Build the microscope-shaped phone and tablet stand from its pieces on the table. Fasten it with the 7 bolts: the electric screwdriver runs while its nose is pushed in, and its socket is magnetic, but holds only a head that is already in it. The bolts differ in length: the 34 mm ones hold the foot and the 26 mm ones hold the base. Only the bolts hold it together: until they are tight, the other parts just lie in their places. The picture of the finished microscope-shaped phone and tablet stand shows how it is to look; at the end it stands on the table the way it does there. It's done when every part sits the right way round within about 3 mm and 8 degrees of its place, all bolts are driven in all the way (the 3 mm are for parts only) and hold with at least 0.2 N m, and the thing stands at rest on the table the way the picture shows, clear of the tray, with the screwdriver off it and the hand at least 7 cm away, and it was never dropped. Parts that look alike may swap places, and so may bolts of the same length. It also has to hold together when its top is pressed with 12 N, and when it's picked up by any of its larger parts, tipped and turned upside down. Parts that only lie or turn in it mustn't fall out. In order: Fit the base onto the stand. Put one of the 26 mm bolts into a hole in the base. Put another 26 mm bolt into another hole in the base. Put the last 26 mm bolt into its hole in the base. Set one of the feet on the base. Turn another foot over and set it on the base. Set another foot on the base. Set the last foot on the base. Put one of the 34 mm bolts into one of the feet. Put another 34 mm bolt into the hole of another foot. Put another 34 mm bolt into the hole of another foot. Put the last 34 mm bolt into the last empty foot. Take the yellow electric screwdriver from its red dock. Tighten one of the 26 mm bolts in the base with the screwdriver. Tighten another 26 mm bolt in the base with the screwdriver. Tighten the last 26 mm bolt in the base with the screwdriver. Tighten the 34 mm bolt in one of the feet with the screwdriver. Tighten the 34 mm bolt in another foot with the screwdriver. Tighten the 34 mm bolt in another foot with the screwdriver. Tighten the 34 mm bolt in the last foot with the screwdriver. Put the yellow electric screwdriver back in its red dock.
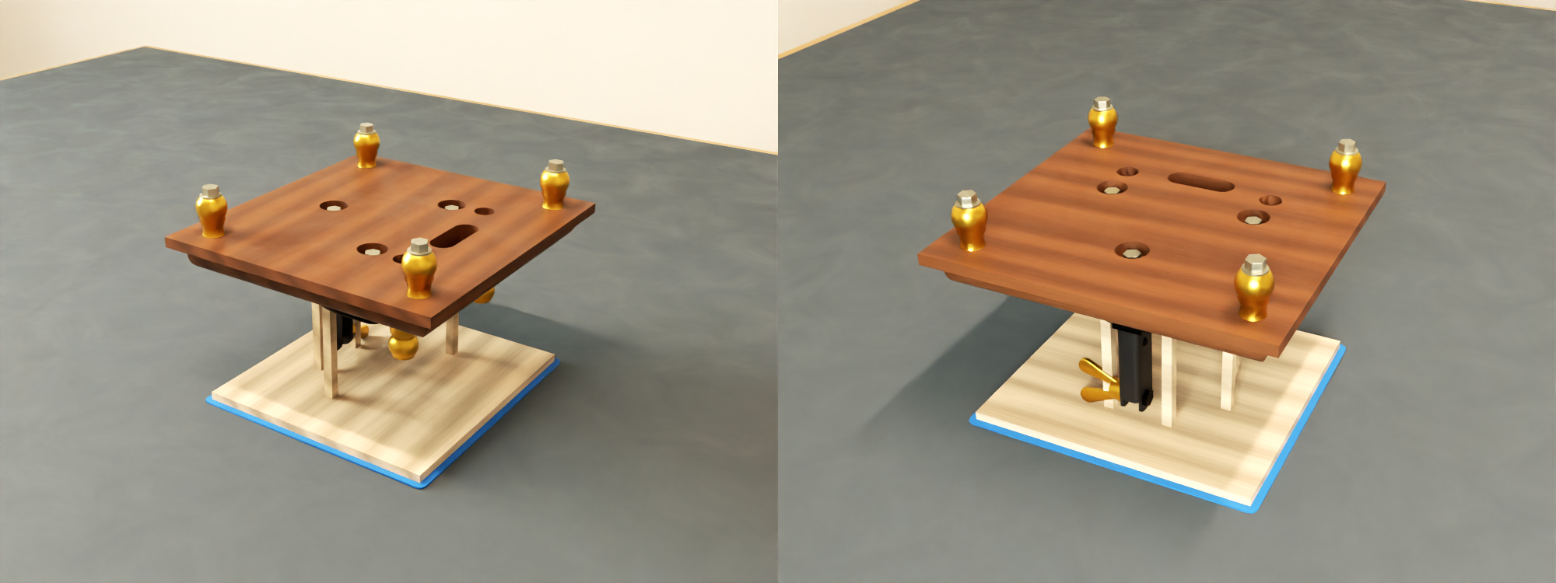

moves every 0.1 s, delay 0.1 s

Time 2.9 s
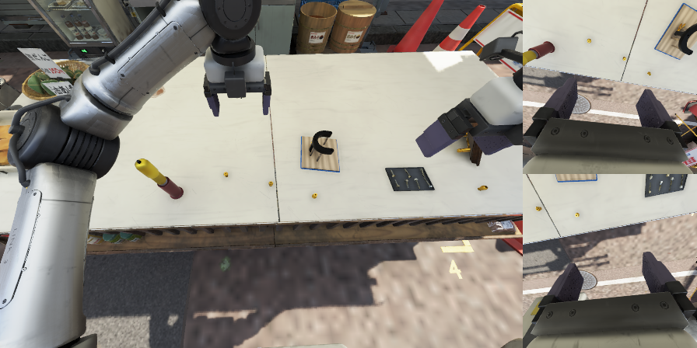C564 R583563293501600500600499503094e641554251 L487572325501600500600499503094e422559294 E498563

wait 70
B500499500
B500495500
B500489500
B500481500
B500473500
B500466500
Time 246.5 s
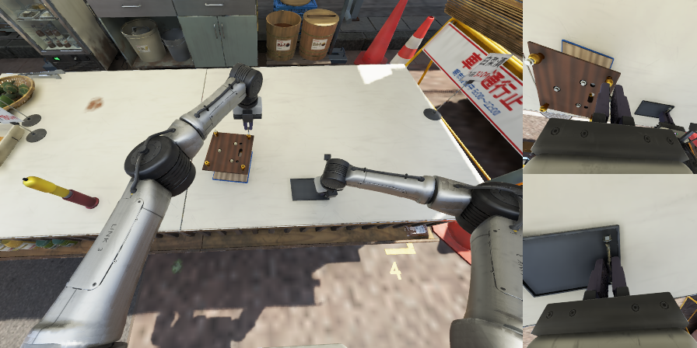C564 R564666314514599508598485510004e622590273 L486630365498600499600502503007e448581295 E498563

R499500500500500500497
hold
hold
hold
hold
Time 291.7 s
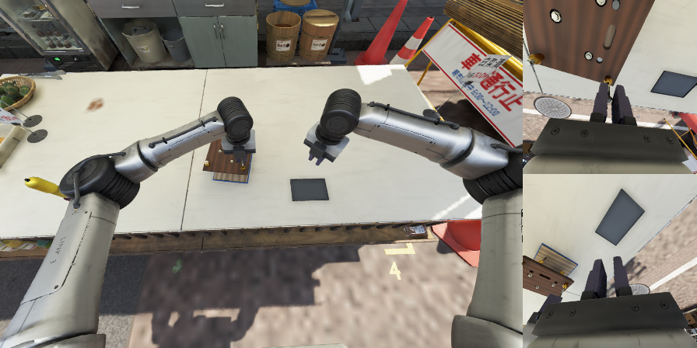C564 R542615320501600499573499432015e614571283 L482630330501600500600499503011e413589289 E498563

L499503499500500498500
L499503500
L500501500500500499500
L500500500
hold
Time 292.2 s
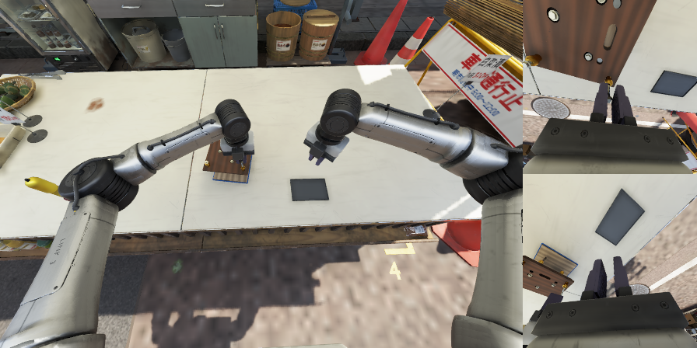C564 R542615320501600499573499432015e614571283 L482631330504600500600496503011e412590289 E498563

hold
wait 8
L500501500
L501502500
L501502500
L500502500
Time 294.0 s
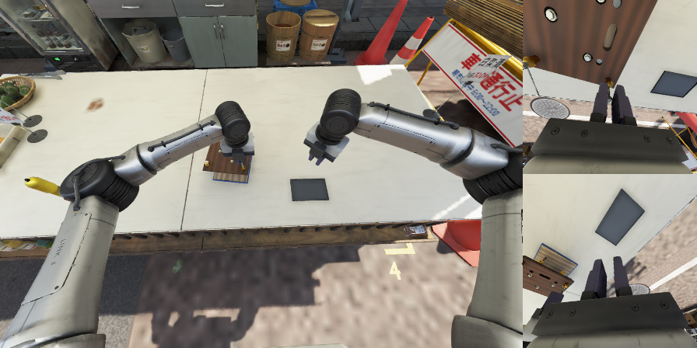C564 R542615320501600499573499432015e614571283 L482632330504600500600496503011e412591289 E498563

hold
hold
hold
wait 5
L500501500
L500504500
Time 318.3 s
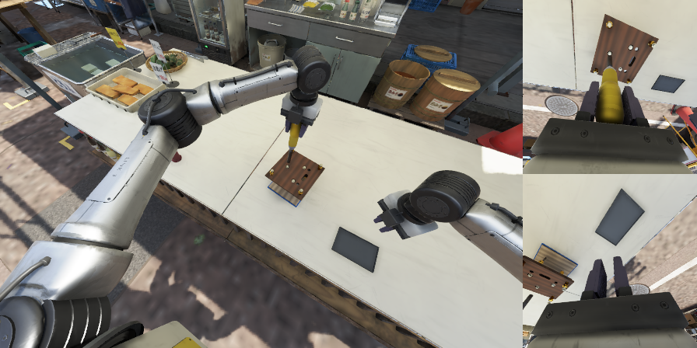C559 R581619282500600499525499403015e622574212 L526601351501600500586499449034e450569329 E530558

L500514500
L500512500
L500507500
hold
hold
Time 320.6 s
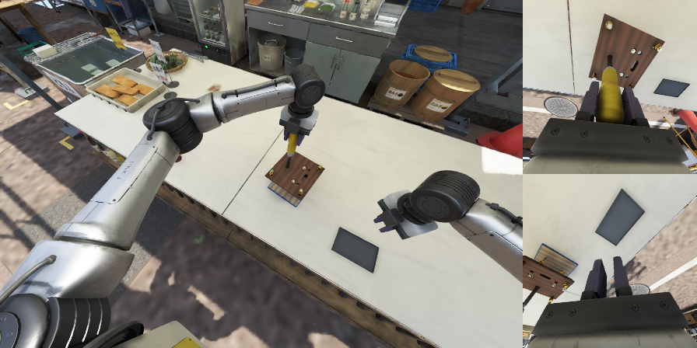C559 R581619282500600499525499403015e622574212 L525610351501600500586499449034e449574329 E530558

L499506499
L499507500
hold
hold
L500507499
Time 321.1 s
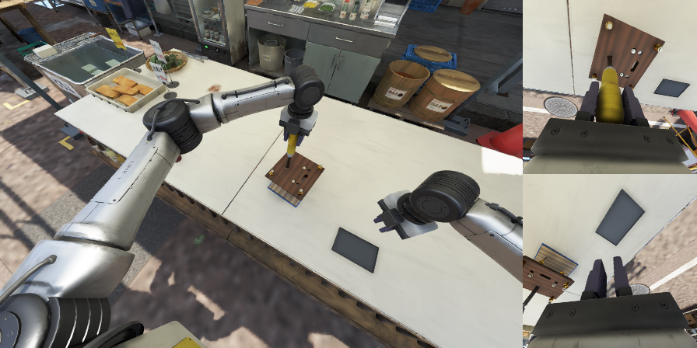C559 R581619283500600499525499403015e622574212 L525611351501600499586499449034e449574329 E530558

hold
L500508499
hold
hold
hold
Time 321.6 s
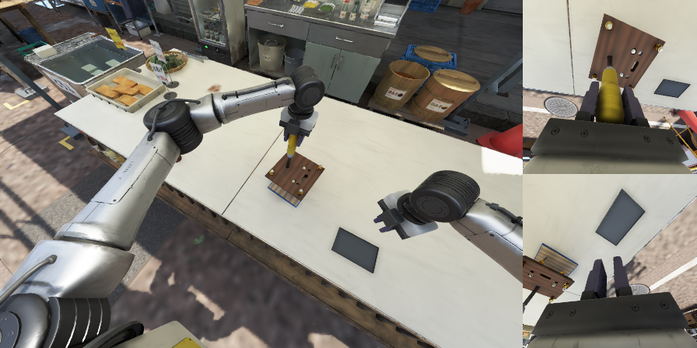C559 R581619283500600499525499403015e622575212 L526611351501600499586499449034e449574329 E530558

hold
hold
L499508499
hold
hold
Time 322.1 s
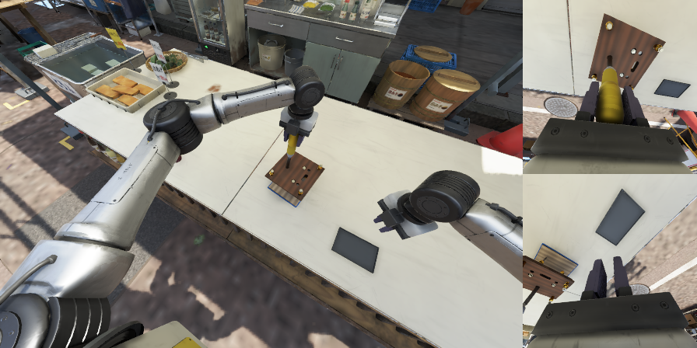C559 R581619283500600499525499403015e622574212 L525611351501600500586499449034e449575329 E530558

hold
L500508500
hold
L499508499
hold
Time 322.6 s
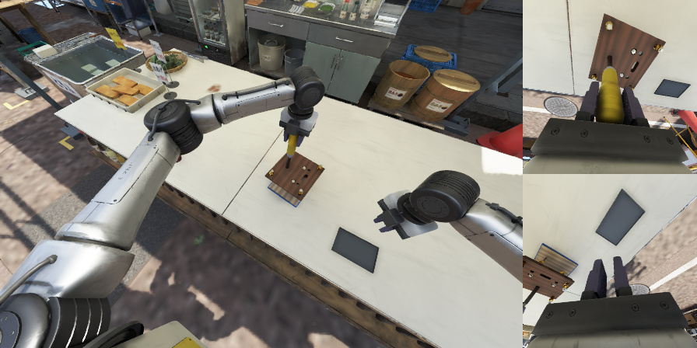C559 R581619283500600499525499403015e622574212 L525611351501600499586499449034e449575329 E530558

hold
hold
L500508499
hold
hold
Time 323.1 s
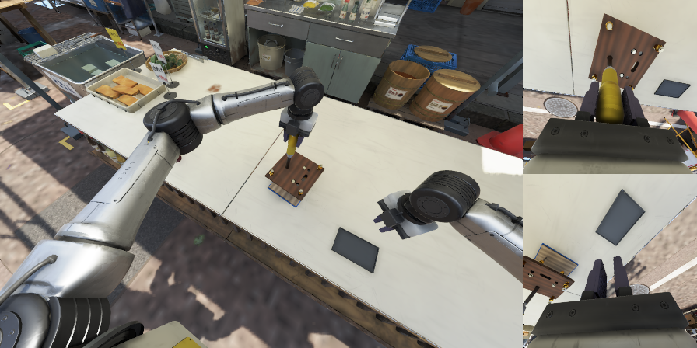C559 R581619283500600499525499403015e622574212 L525612351501600500586499449034e449575329 E530558

hold
hold
hold
L499508500
hold
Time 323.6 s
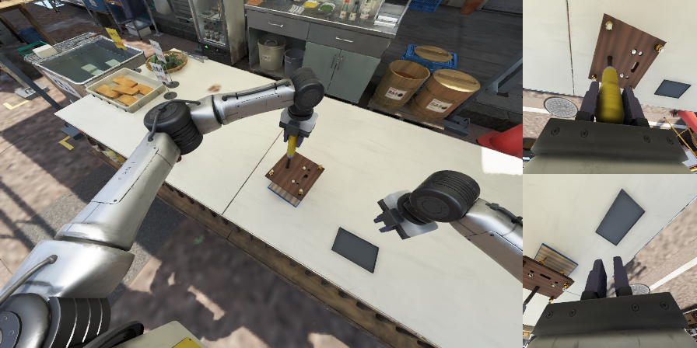C559 R581619283500600499525499403015e622574212 L525612351501600500586499449034e449575329 E530558

hold
L500508499
hold
hold
hold
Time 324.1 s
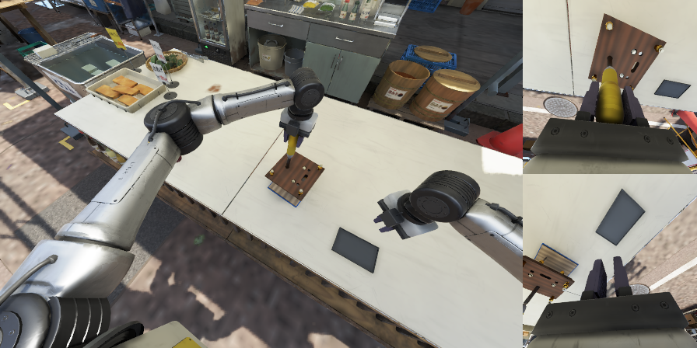C559 R581619283500600499525499403015e622574212 L525612351501600499586499449034e449575329 E530558

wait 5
Le522576483
hold
hold
hold
L498508500
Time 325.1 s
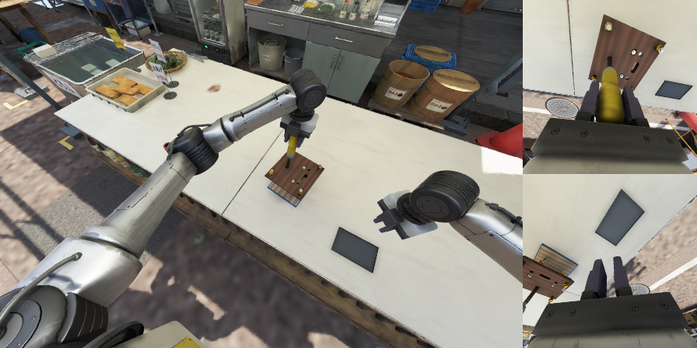C559 R581619282501600499525499403015e622574212 L526612351500600501586500449034e455593325 E530558

L499507499
L500504498
L500500498e497493503
L500493496e495486505
L501486492e496481505
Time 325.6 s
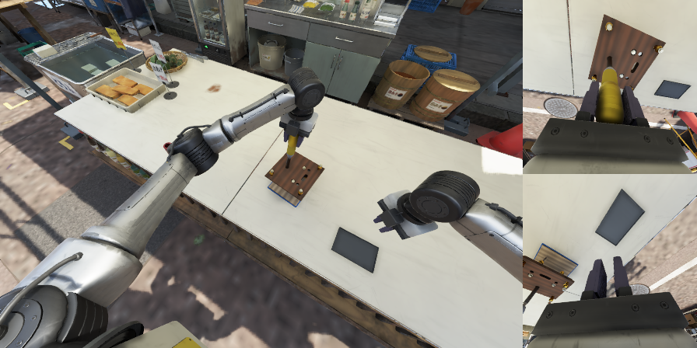C559 R581619282500600499525499403015e622574212 L526611351501600500586500449034e454592326 E530558

L503479486e497475505
L506476480e499471504
L508479476e499472504
L508483473e500475503
L506490475e500480502
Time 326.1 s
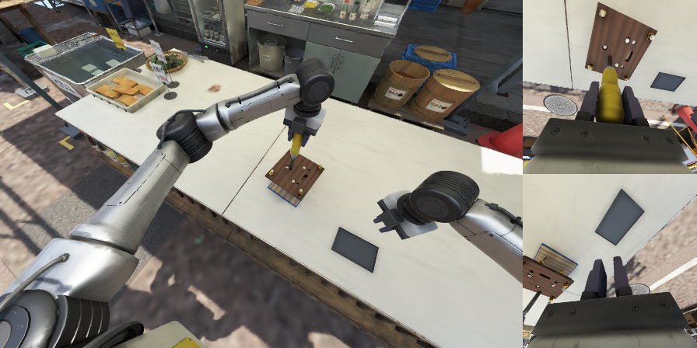C559 R581619282500600499525499403015e622575212 L528601342501600500586499449034e453577328 E530558

L505493481500500500500e500483501
L504499489e500489500
L502500495
L501500498500500500500
hold
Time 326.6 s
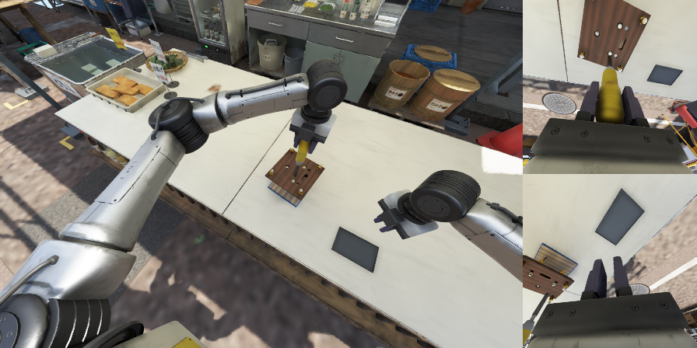C559 R581620282500600499525499403015e622575212 L530601335501600500586499449034e453574329 E530558

hold
hold
hold
hold
hold
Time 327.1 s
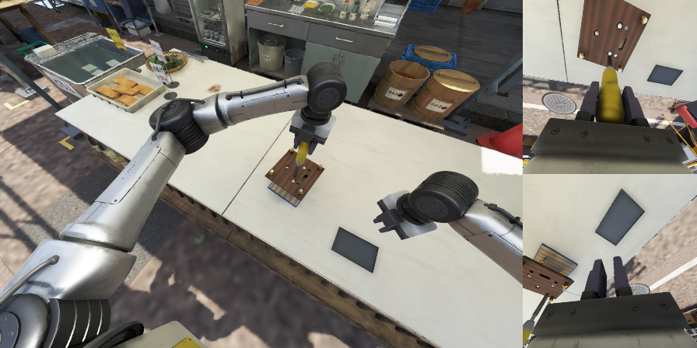C559 R581620282500600499525499403015e622575212 L530601335500600500586500449034e453573329 E530558

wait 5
L500501500
L500505500e498497501
L500510500e497495501
L500513501e497496501
L500513500
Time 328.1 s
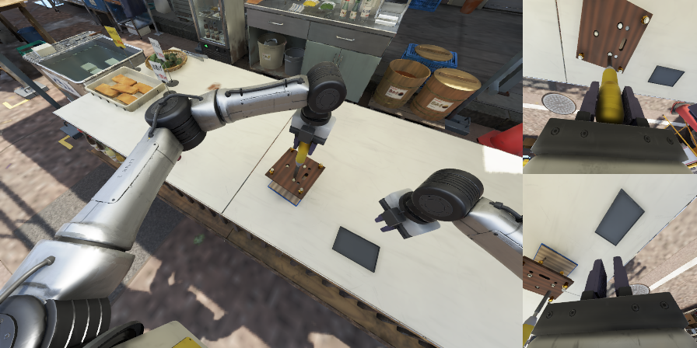C559 R581618282500600499525499403015e622574212 L530602335500600500586500449034e452571329 E530558

L500512500
L500506500
L500502501
hold
hold
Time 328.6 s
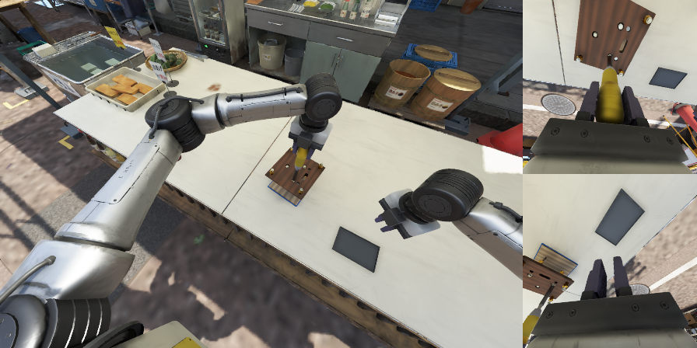C559 R581618282500600499525499403015e622574212 L530607335500600500586500449034e451572329 E530558

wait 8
L500501500
L500504500
L500506500
L500507500
L500508500
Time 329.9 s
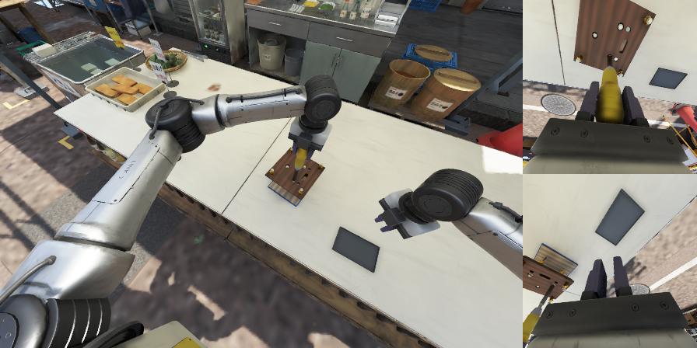C559 R581618282500600499525499403015e622574212 L530608335500600500586499449034e451573329 E530558

hold
L499507499
hold
L499508500
hold
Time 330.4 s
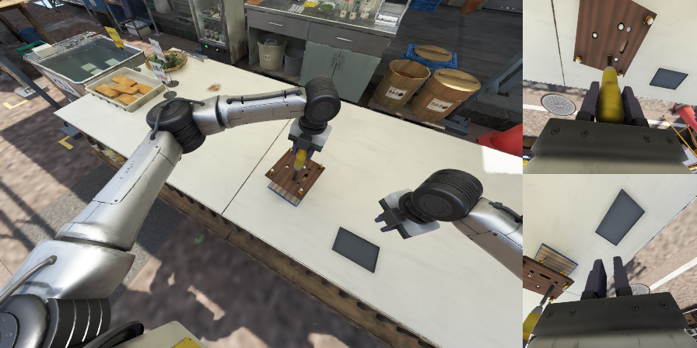C559 R581618283500600499525499403015e622574212 L530608335500600500586500449034e451573329 E530558

L500505500
L500506500
L500507500
L500507499
L500507499
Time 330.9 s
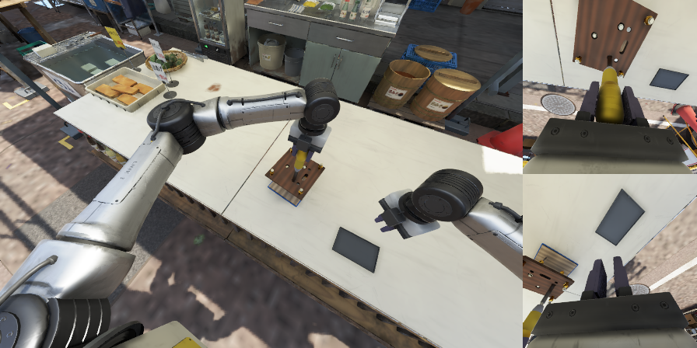C559 R581618282500600499525499403015e622574212 L530609335500600499586499449034e451574329 E530558

L500508500
hold
hold
hold
L499508499
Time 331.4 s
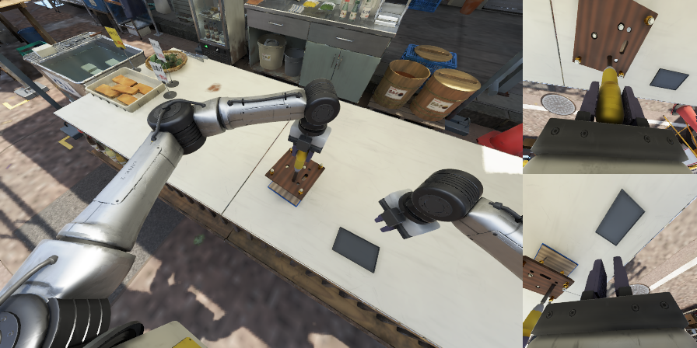C559 R581618283500600499525499403015e622574212 L530610335500600499586500449034e451574329 E530558

hold
hold
hold
hold
L500508500
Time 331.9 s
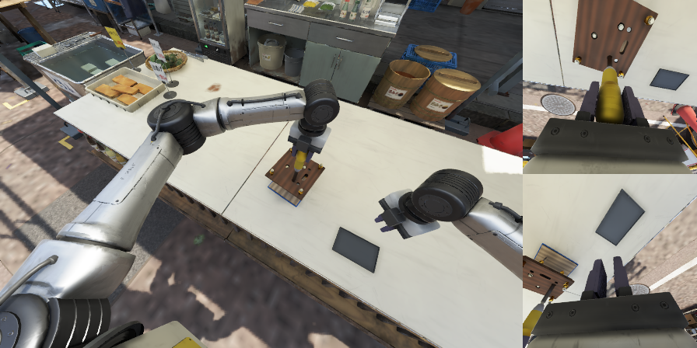C559 R581618283500600499525499403015e622574212 L530610335500600499586499449034e451574329 E530558

hold
L500508499
L499508499
hold
hold
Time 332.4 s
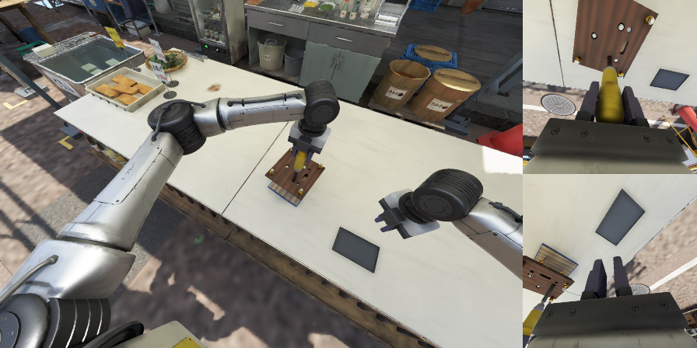C559 R581618283500600499525499403015e622574212 L530610335500600499586500449034e451574329 E530558

L500508499
hold
hold
hold
L499508500
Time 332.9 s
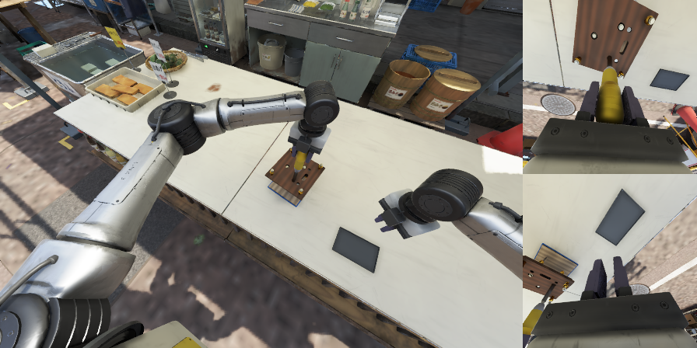C559 R581618283500600499525499403015e622574212 L530610335500600499586500449034e451574329 E530558

hold
hold
hold
hold
L500508499
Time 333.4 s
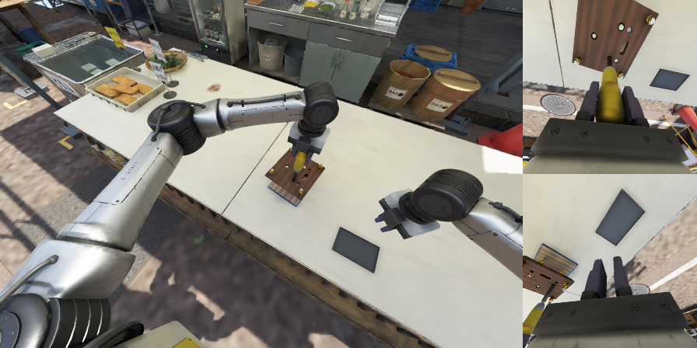C559 R581618283500600499525499403015e622574212 L530611335500600499586499449034e451575329 E530558

hold
hold
hold
hold
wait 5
Le519576484
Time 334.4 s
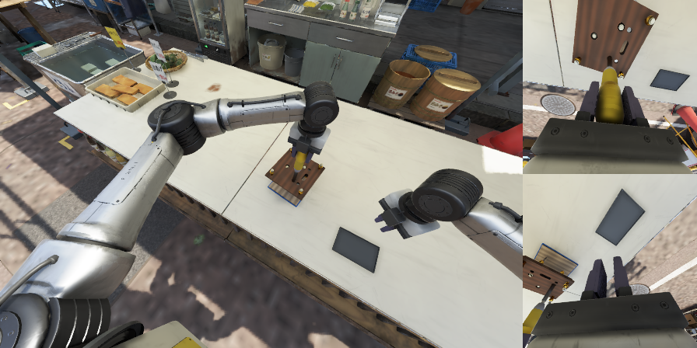C559 R581618283500600499525499403015e622574212 L530611335500600500586500449034e451575329 E530558

hold
hold
L498509501
L499508500
L499505499
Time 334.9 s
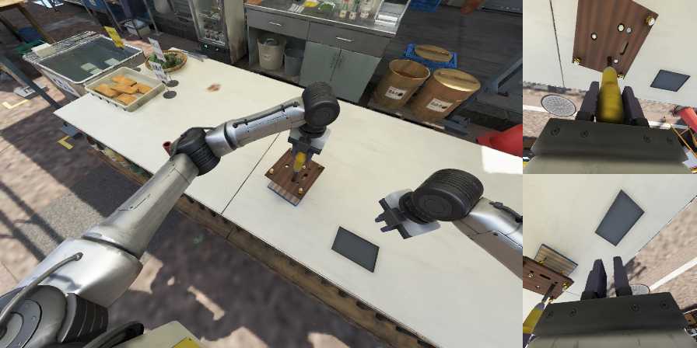C559 R581618283500600499525499403015e622574212 L530611335500600500586500449034e456593325 E530558

L500501499e497494502
L502494501e498484504
L504487505e501476505
L509481510e505468504
L515474517e510461503
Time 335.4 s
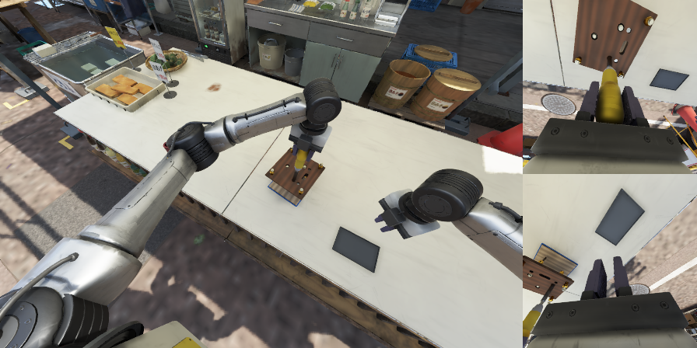C559 R581618282500600499525499403015e622574212 L531609335499600499586500449034e456587327 E530558

L519477523e516460500
Re500500500 L520483526e520464496
L518488523e519470494
Re500496500 L515494520
L510501514e512494495
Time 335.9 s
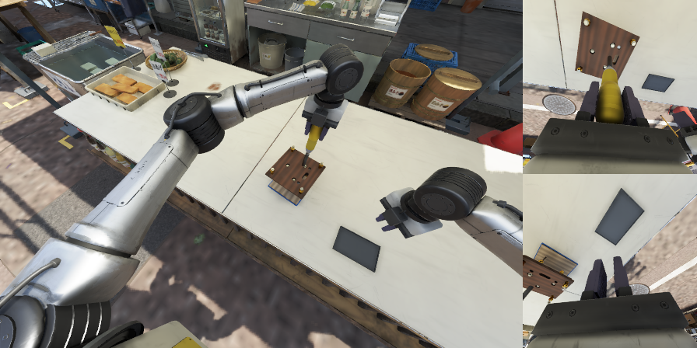C559 R581619282500600499525499403015e622574212 L541600347500600500586500449034e466569325 E530558

L504502507
L502498502
hold
hold
hold
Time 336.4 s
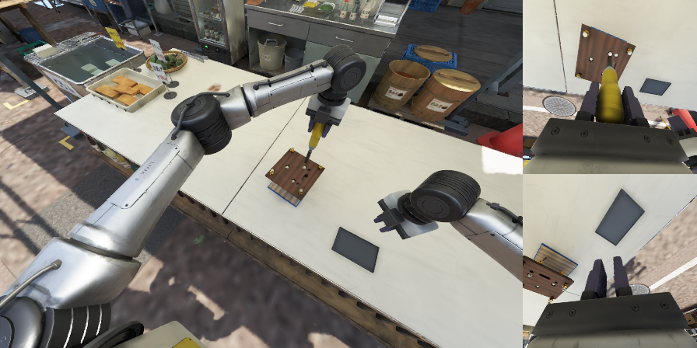C559 R581619282500600499525499403015e622574212 L543600350500600500586500449034e468568324 E530558

hold
hold
hold
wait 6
L500502500
L501507500
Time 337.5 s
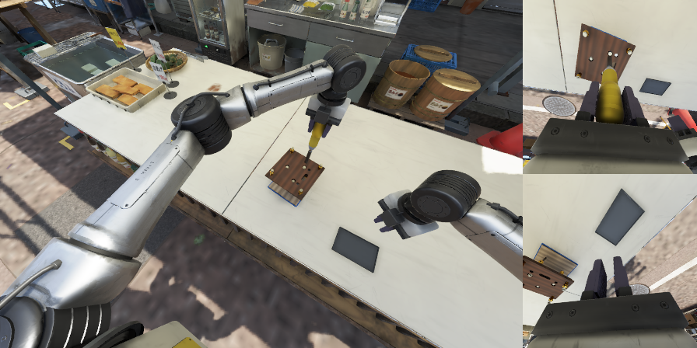C559 R581619282500600499525499403015e622574212 L543600350500600500586500449034e468568324 E530558

L501512500
L501515500
L500513500
L500509500
hold
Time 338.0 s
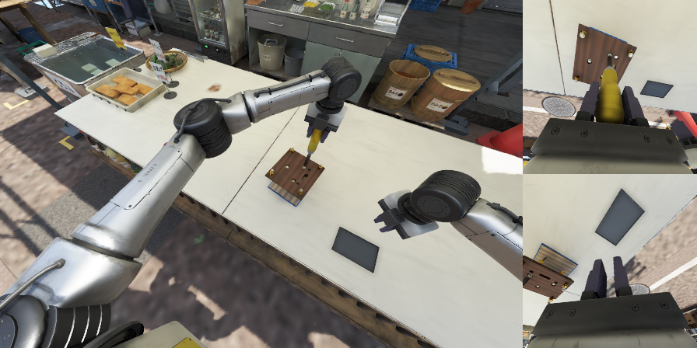C559 R581619282500600499525499403015e622574212 L543607350500600500586500449034e468572324 E530558

hold
L500499501
hold
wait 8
L501502500
L501504500
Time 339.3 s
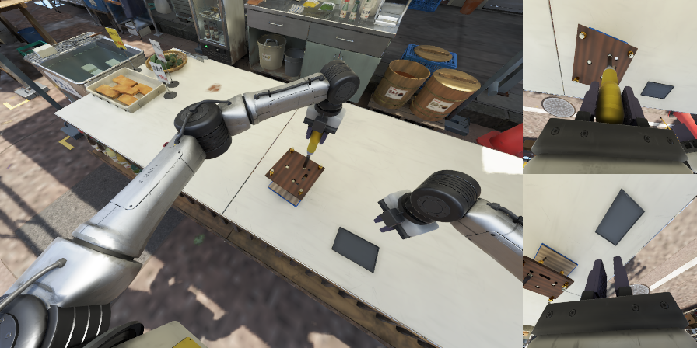C559 R581619282500600499525499403015e622574212 L543608350500600500586500449034e468572324 E530558

L500506500
L500507500
L500505500
L500505499
L500506499
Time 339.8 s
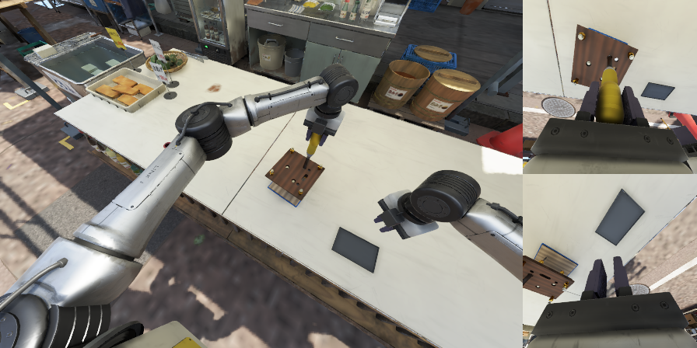C559 R581619283500600499525499403015e622574212 L543610350500600500586500449034e468573324 E530558

L499507499
hold
L500507499
L500507499
L500507499
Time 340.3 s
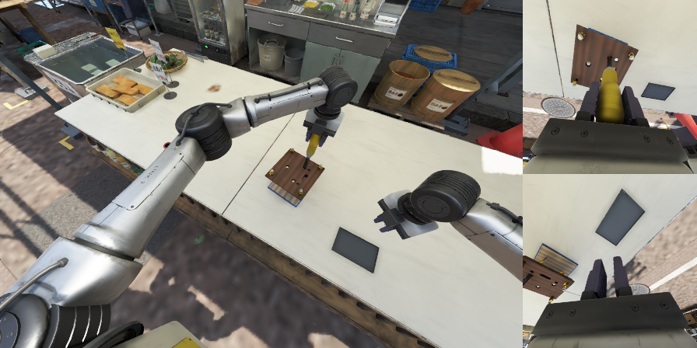C559 R581619283500600499525499403015e622574212 L543610350500600500586500449034e468574324 E530558

hold
L499508499
hold
hold
L500508499
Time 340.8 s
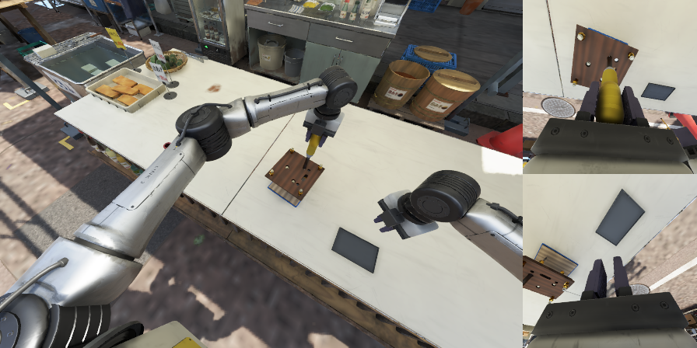C559 R581619283500600499525499403015e622574212 L543611350500600500586500449034e468574324 E530558

hold
hold
hold
L499508499
hold
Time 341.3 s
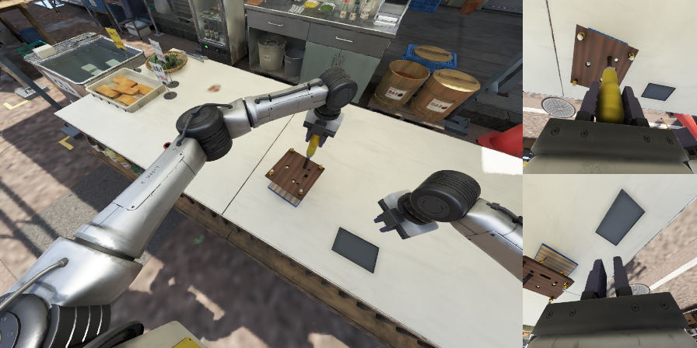C559 R581619283500600499525499403015e622574212 L543611350500600500586500449034e468574324 E530558

hold
L500508499
hold
L500508499
hold
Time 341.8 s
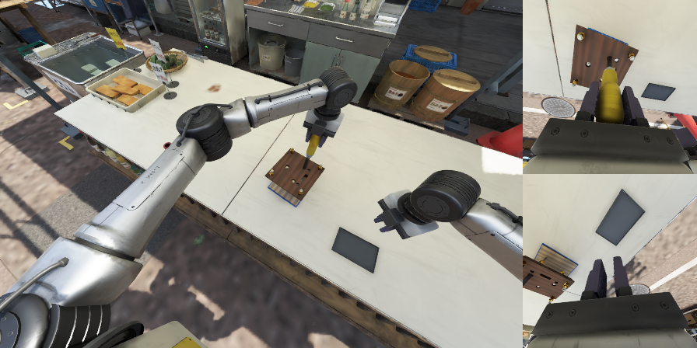C559 R581619283500600499525499403015e622574212 L543611350500600500586500449034e468574324 E530558

L499508499
hold
L499508499
L500508499
L500509499
